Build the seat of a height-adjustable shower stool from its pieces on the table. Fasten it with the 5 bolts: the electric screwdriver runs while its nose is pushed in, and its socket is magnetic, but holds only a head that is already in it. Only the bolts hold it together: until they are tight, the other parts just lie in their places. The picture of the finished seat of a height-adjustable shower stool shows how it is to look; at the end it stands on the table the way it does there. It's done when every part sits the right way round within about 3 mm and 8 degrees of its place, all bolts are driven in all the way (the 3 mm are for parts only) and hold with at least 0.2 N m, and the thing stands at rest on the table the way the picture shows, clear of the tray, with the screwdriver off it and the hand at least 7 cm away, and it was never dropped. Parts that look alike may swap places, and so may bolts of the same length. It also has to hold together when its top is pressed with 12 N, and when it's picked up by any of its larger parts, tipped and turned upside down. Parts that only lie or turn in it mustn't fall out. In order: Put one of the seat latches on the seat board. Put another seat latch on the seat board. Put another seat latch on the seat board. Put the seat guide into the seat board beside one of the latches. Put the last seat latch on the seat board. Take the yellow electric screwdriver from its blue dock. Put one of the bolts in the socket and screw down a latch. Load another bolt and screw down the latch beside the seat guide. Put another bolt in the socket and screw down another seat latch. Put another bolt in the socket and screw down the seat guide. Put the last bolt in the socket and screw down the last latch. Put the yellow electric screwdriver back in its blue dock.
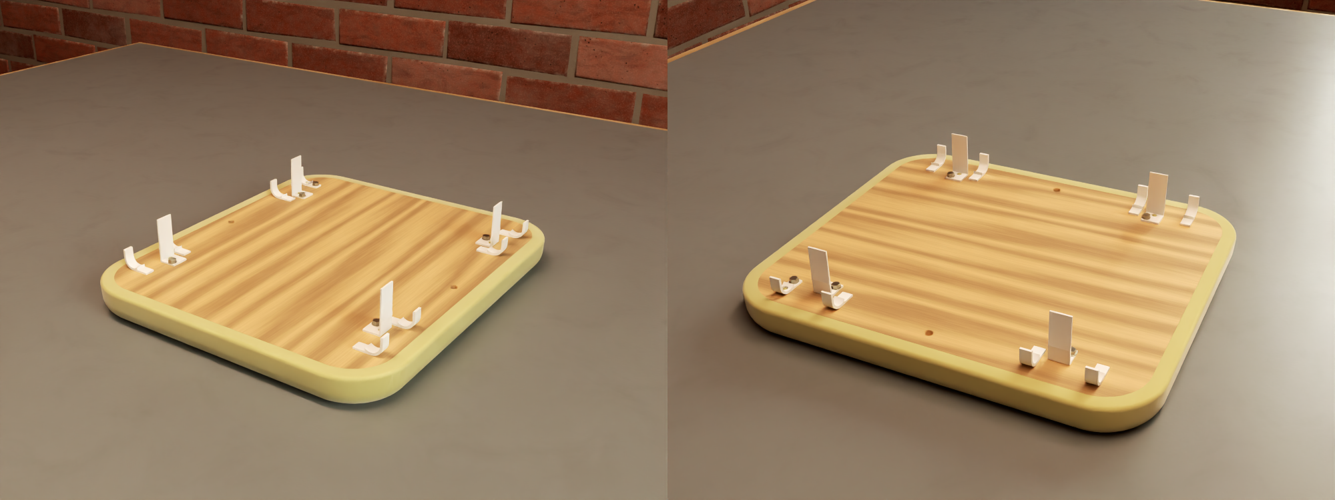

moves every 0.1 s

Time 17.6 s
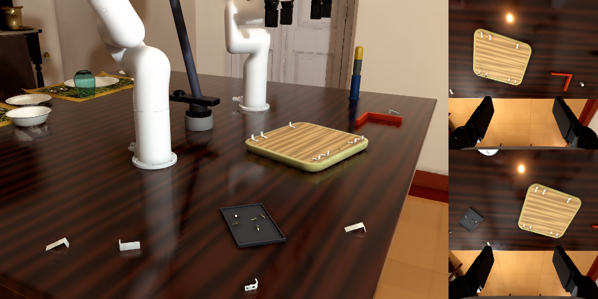C521 R534518526500600500548500588089e432474507 L572518584500600500547500588089e530470680

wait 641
R500500500500500500460
R502503496500504500460
R504508489500509500460
R507516478500517500460
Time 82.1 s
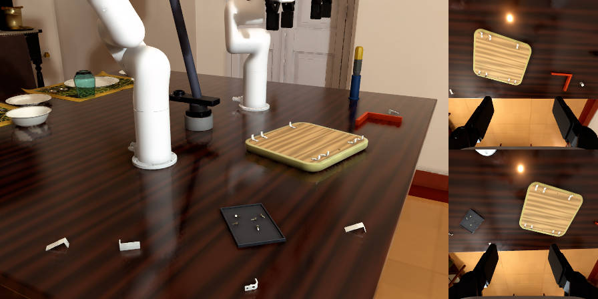C521 R535520524500600500553500585073e432474507 L572518584500600500547500588089e530470680

R511522469500526500460
R513527462500532500464
R514529460500534500500
R514530458500535499500
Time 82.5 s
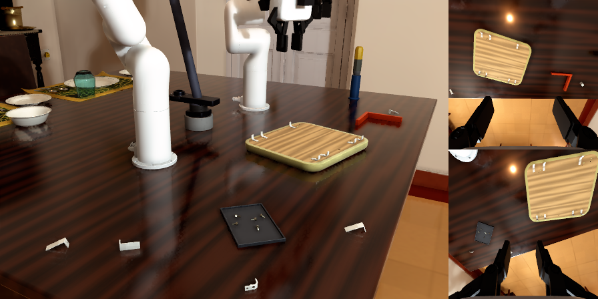C521 R541530509499600500584501555037e434473511 L572518584500600500547500588089e530470680

R514531459500535499500
R514531457500536499500
R515532456500536500500
R515530457499535500500
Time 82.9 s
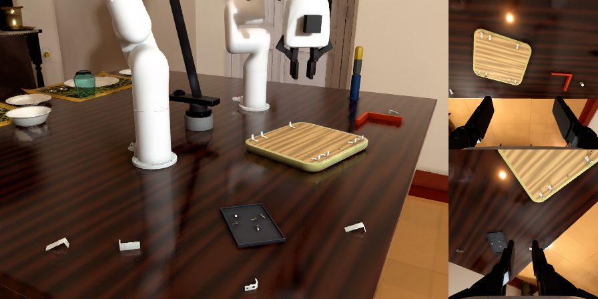C521 R547543491499600500600501506028e443470516 L572518584500600500547500588089e530470680

R516530457499536499500
R515528457499536498500
R514530457500536499500
R515530458500535499500
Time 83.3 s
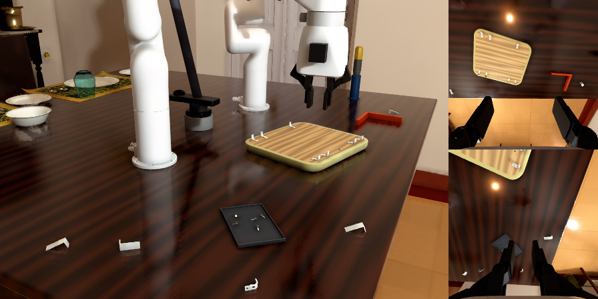C521 R553556473499600500589501455028e460470519 L572518584500600500547500588089e530470680

R516530458499535499500
R516530458499535499500
R515531458500535500500
R515529458500535499500e549522497
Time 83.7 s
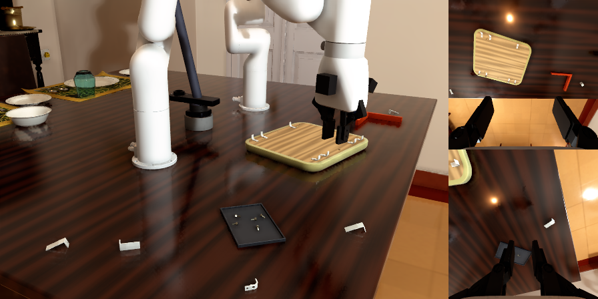C521 R559569455499600500555501417028e480476519 L572518584500600500547500588089e530470680

R514530458499536499500
R514531462499533499500
R513533466499529499500
R510534476500521499500
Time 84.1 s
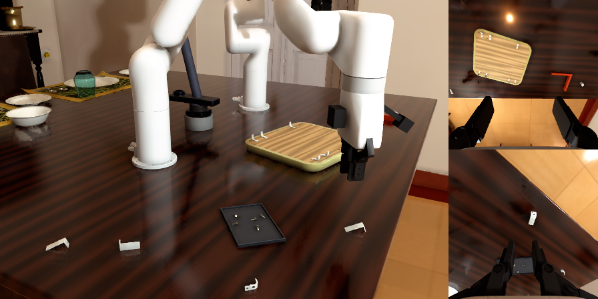C521 R564582439499600500510500401028e498487515 L572518584500600499547500588089e530470680

R507534487500512499500
R504528494499506499500
R502521498
R501512500
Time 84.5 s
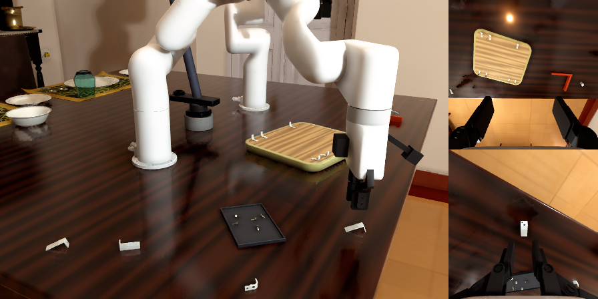C521 R566594435499600500498499400028e504493512 L572518584500600500547500588089e530470680

hold
hold
hold
hold
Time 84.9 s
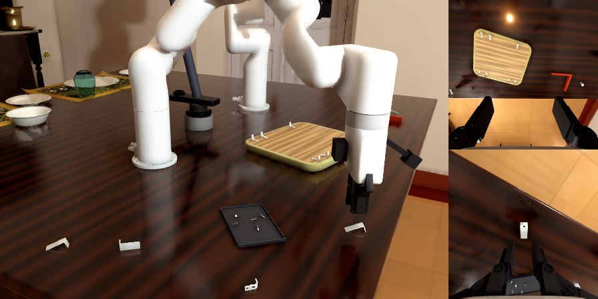C521 R566595435500600499498499400028e504494512 L573518584500600500547500588089e530470680

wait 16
R500501500
R503504500
R506508500
R511512499
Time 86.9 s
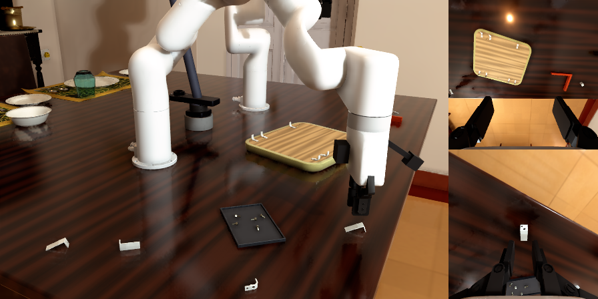C521 R567597435500600499498499400028e505495511 L572518584500600500547500588089e530470680

R513515498
R511515499501500500500
R507514499
R504511499
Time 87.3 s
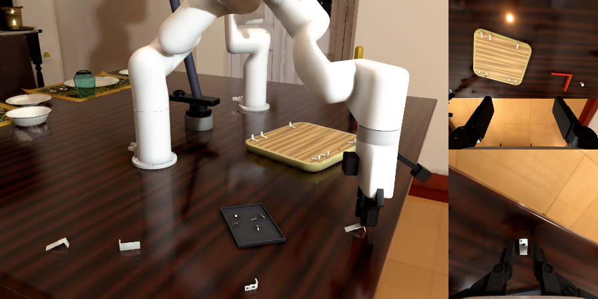C521 R572603435499600500498500400028e509500509 L572518584500600500547500588089e530470680

R502510500
R500507500
R500505500
hold
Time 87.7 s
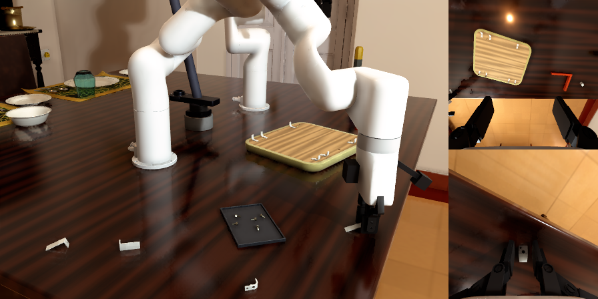C521 R572606435500600500498500400028e510502508 L573518584500600500547500588089e530470680

hold
hold
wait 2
R500500500500500500472
hold
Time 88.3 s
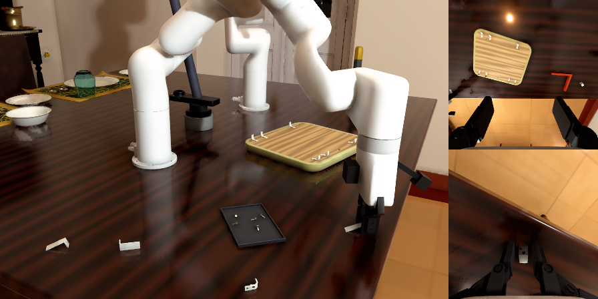C521 R572606435500600500498500400028e510502508 L573518584500600500547500588089e530470680

hold
hold
hold
hold
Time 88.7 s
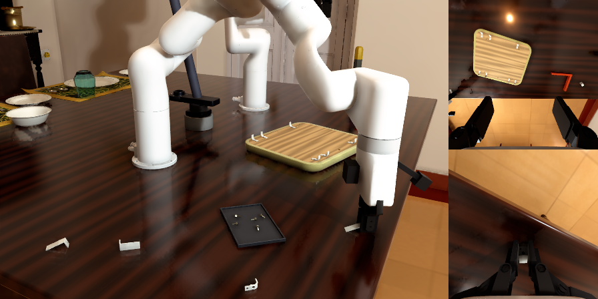C521 R572606435500600500498500400014e510502508 L572518584500600500547500588089e530470680

hold
hold
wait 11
R500499500 L500501500500500500460
R500493500e500499504 L501503499498500501460
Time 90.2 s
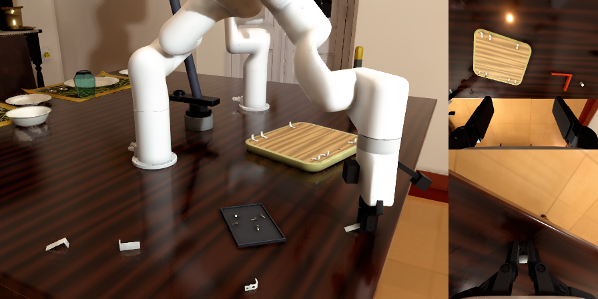C521 R572606435500600500498500400014e510502508 L573518584500600500547500588088e530470680

R500486501 L502506497495500503460
R500477506501502500500 L504510495492500505460
R498473512503506500500 L504513494489500506460
R499474525506513498500 L505516493487500507460
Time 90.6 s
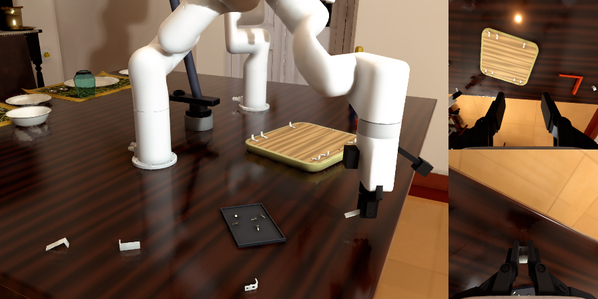C521 R572598437500600502494502400014e507497511 L574522582494599489547512587053e530471683

R498478536509519497500 L506518491485499507461
R499484546511523497500 L504519491485500507500
R499486552513526498500 L505519492485500508500
R499487553514526499500 L505518491485500508500
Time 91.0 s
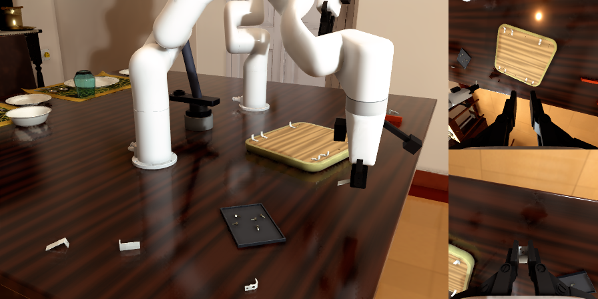C521 R572590456507599515463517409014e499488517 L576530578484594469544535583017e531472688

R497487550514526500500e479482514 L505518491485500508500
R498486552515527500500 L505518492485500508500
R499486553516526502500 L505518492485500508500
R499486552517525503500 L504518492485500508500
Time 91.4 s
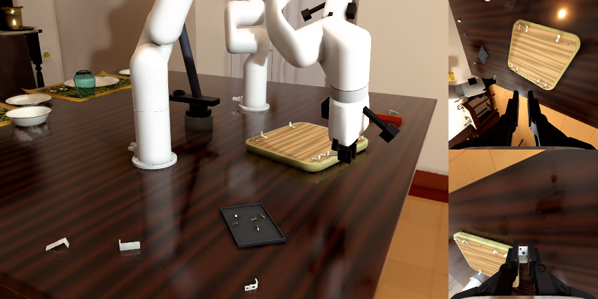C521 R571584477516594531432533435014e490480522 L578537574473583451539556573014e533472690

R499486552517524503500 L506517492485499507500e521505511
R498487553517524505500 L507516492485499507500e543514525
R498486553518524506500 L506517492485500508500e558524532
R499486552518522506500 L503519492487500507500e558530528
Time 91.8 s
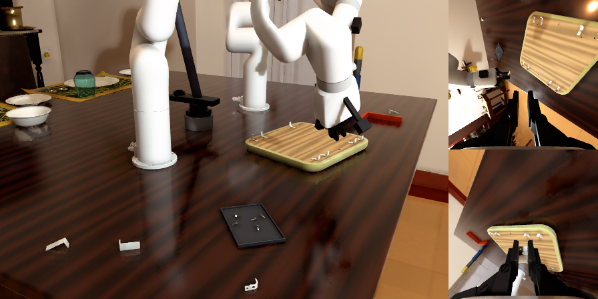C521 R570578500524585546412539473014e478475524 L581544571466568435532574560014e548477698

R498486552519522507500 L500519490489500506500e551531521
R499486554520521508500 L498516489491500505500e540526511
R499486551519520509500 L495513489495500503500e528518503
R498486552520520510500 L495510488e521513499
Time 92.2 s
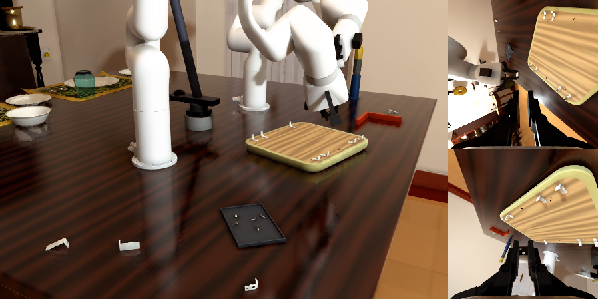C521 R569573522531574560405530512014e468472523 L581551567461557428527582550014e565488703

R498486552521519511500 L494509488
R498488550520517511500 L493508489e514507494
R499489543518514510500 L494508491
R499491533514511507500 L496506493
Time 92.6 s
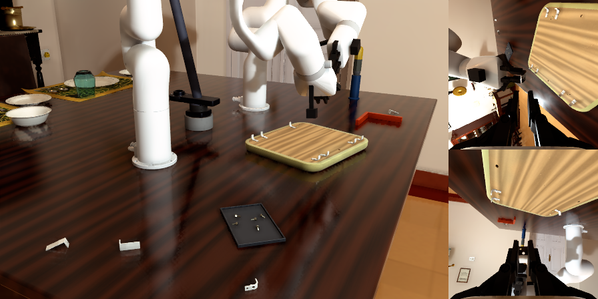C521 R568567542537561570409507541014e462470522 L579555562461557427526582550014e572491701

R499494521509507505500 L497503495e507505498
R500496510504503502500
R500499503 L500501499
hold
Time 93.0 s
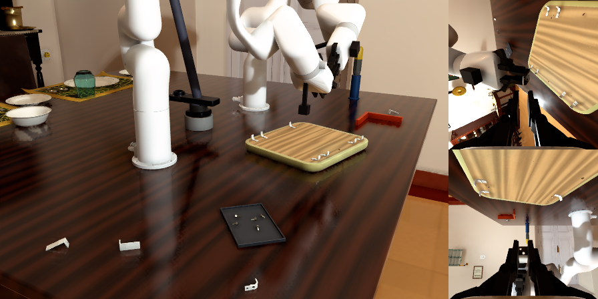C521 R568566548539557573412500547014e461470522 L578555561461557427526582550014e574492700

L500500500
hold
hold
hold
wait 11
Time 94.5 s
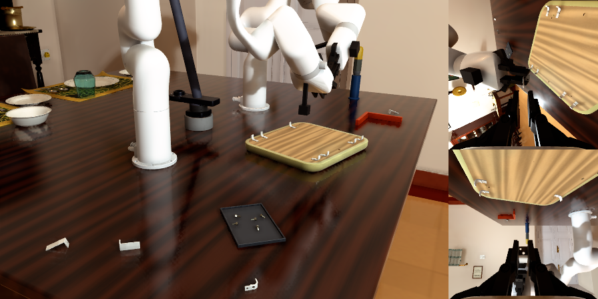C521 R568566548539557573412500547014e461470522 L578555561461557427526582550014e574492700

L499502498499500500500
L497504496499500499500
L494507493499501499500e510507495
L493508490499501499500e515511494
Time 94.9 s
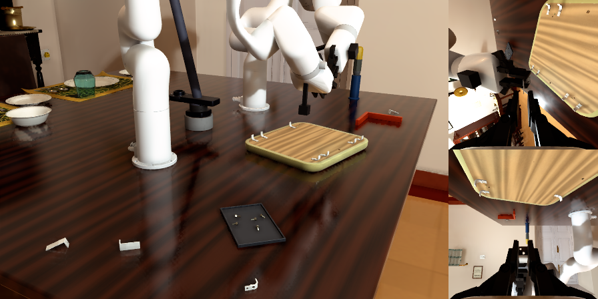C521 R568566548539557573412500547014e461470522 L576558559461556427528583549014e576493699

L494509491499501499500
L494506493e509506494
L497504495
L499503496
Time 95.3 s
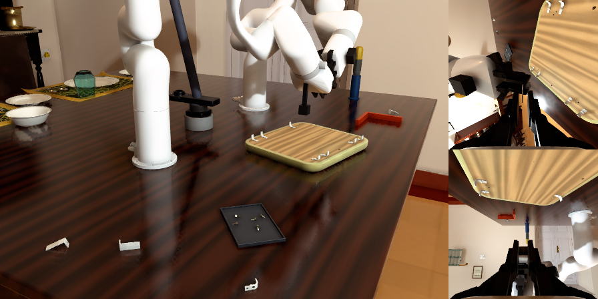C521 R568566548539557573412500547014e461470522 L574560556461556427529583548014e580497697

Le504504499
hold
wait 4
L500500500500500500486
hold
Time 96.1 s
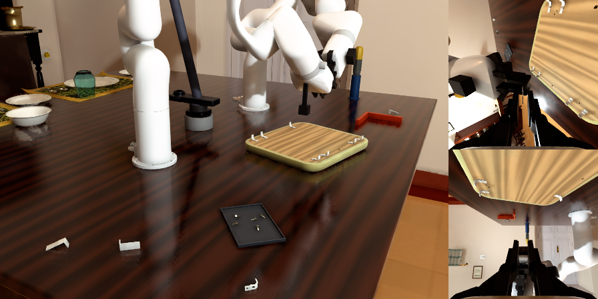C521 R568566548539557573412500547014e461470522 L574560555461556427529583548014e581498696

hold
hold
hold
hold
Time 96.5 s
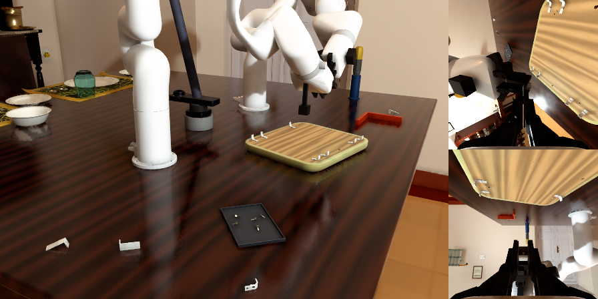C521 R568566548539557573412500547014e461470522 L574560555461556427529583548001e581498696

hold
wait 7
R500500500500500500518
hold
hold
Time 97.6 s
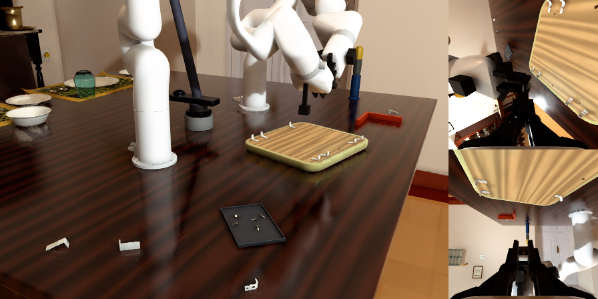C521 R568566548539557572412500547014e461470522 L574560555461556427529583548000e581498696

hold
hold
hold
hold
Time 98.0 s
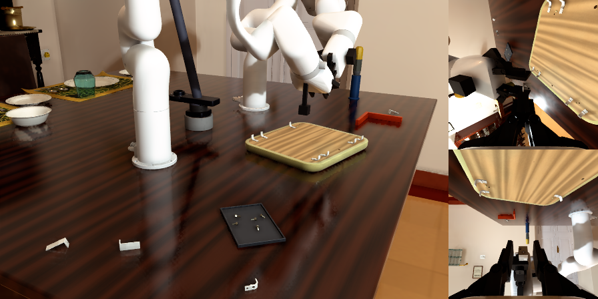C521 R568566548539557573412500547032e461470522 L574560555461556427529583548000e581498696

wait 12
R500499499
R498497497
R496494493 L500499501
R493490487 L501498502e502505504
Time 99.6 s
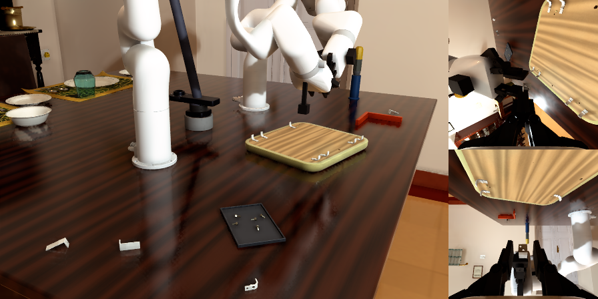C521 R567565547539557572412500547032e459470521 L574560556461556427529583548000e581497696

R490486481 L502498503
R485484475499500500500 L504498505502499501500
R479486470498499500481 L506498505505497502500e495496503
R474491466495498500500 L510501503511493503500
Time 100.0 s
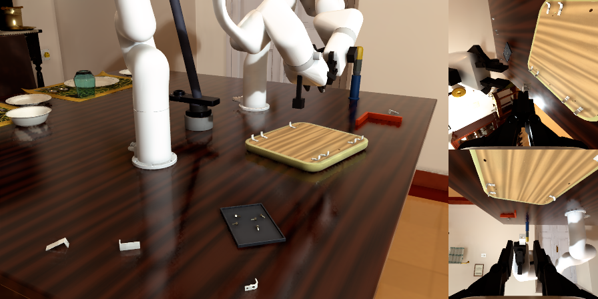C521 R561558537539558572412501547032e449470516 L576559557462558428527582551000e581498698

R468499464493497501500e468504489 L513506501517490505500
R465504463491496500500 L514511497521486506500
R464509462489495500500 L515516495525482506500
R462510461489494501500 L515517493526480505500
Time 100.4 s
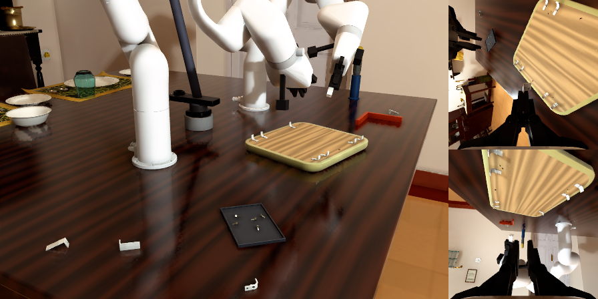C521 R547560521537566565410508543013e435472513 L582564557469574440507564576000e572485687

R462510462489494501500 L516516493525479504500
R462510461489494501500 L516516494524478503500
R462510462489494501500e482505506 L516515494523477501500
R461510461489494502500 L516514493523475499500
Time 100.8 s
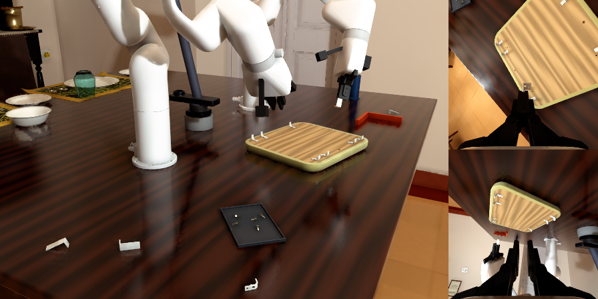C521 R531563505532576557407513534013e425475516 L588571554479590462477533591000e561477666

R461510461489494502500 L517514494522475497500
R461510460489493502500 L516516494522474495500e509510471
R462510461490493502500 L515518495520475494500e518515474
R462509461490493502500 L513520495517478494500e522519477
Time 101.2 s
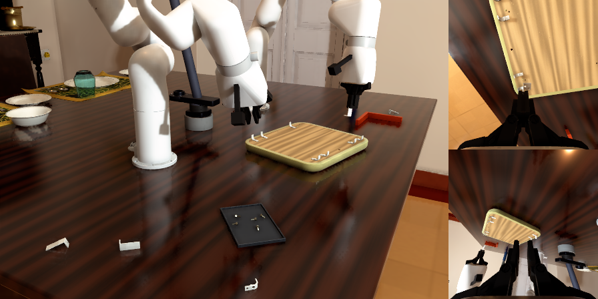C521 R515568488526584547404516523013e421476520 L595577551493599486444508583000e564480653

R462509461489493502500 L511522497513482495500e522520480
R461511460489494503500 L507525498509488496500e521519485
R463511462490494503500 L503524499505494498500e517516491
R462511461490493503500 L500520499
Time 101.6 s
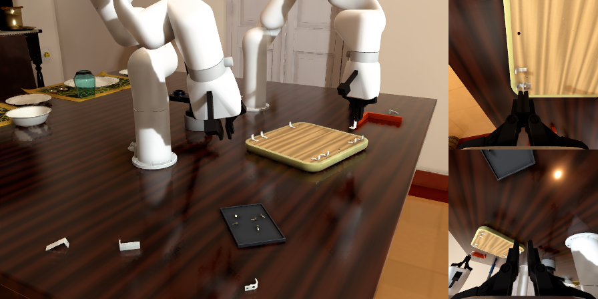C521 R499572472520591537402516512013e420476523 L598586551499600500430500571000e572488647

R462510462490493503500e502499501 L500513499e509508499
R461510460490493503500
R463509461490493504500 L500503501
R463508461490493504500
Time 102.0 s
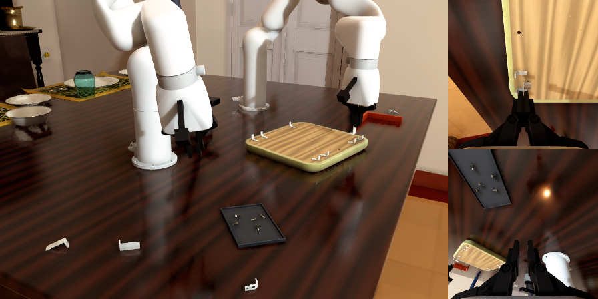C521 R483576456513596525401514500013e422475523 L598590550500600500429500571000e575490647

R462509461490493504500
R460510459490493504500e510497493
R461510460490493504500
R462510460490493504500
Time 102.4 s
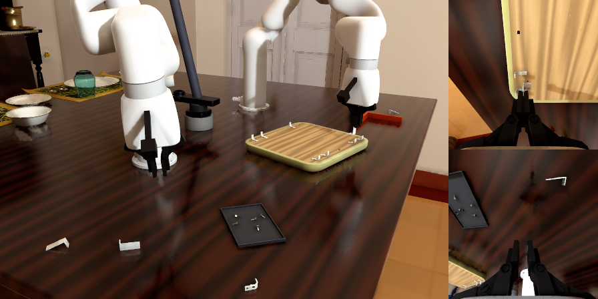C521 R467580439507599513401508489013e426474520 L598590550500600500430500571000e575490647

R465511462491492504500
R469514466492494504500e524495483
R474518473493495503500
R483522482495497502500
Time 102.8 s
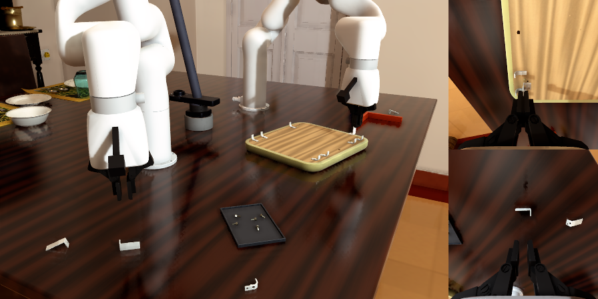C521 R454586425501600503402502479013e436472513 L598590550500600500430500571000e575490647

R491525489496498502500
R497522495
R500517499499500500500
L500500500
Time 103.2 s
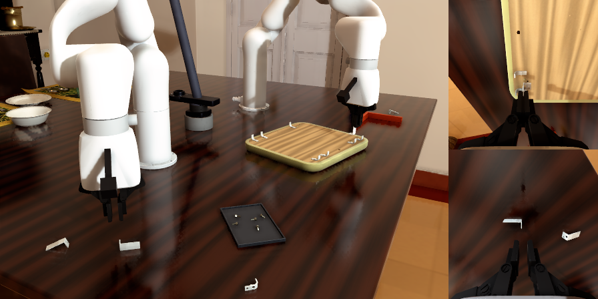C521 R451594422500600500403500477013e434474506 L598590550500600500430500571000e575490647

R502503501
hold
hold
hold
hold
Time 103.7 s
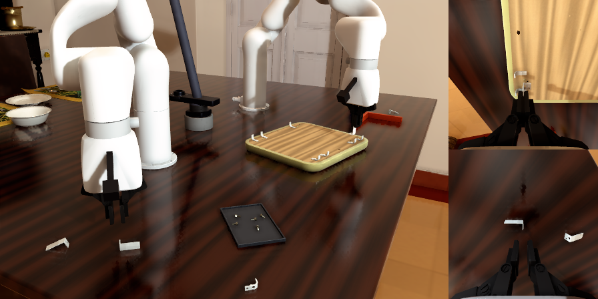C521 R451595422500600500403500477013e434474506 L598590550499600500430499571000e575490647

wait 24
L500502500e504503501
L500505500
L500509500500499499500e508507501
L498509498
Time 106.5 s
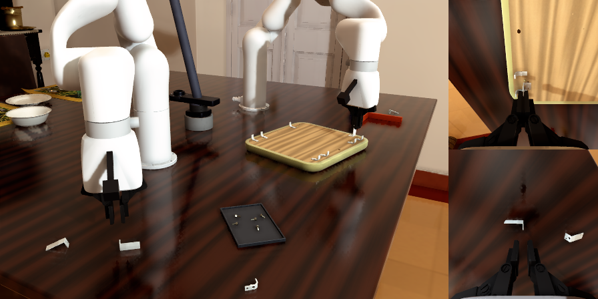C521 R451595422500600500403500477013e434474506 L598592550500600500429500571000e577492647

L498508499e508507500
L500504499
hold
hold
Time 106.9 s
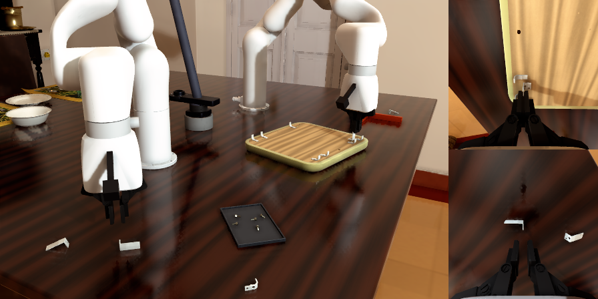C521 R451595422500600500403500477013e434474506 L598594550500600500429500570000e579493647

hold
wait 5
L500501500
L500502500
hold
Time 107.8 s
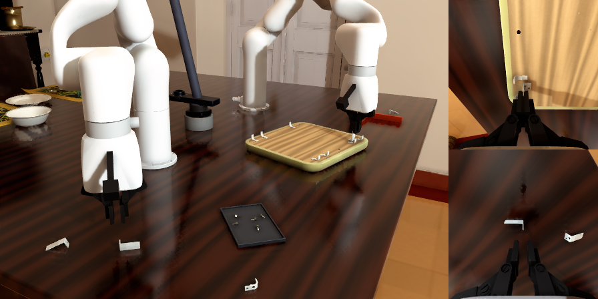C521 R451595422500600500403500477013e434474506 L598595550500600500429500570000e579494647

L500502500
L500502499
L500503500
L500502500
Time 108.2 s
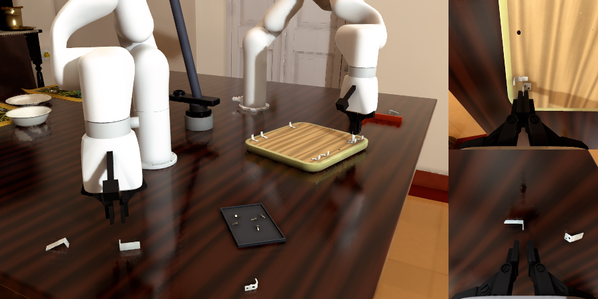C521 R451595422500600500403500477013e434474506 L598595550500600500429500570000e579494647

L500502500
L500503500
L500500500
hold
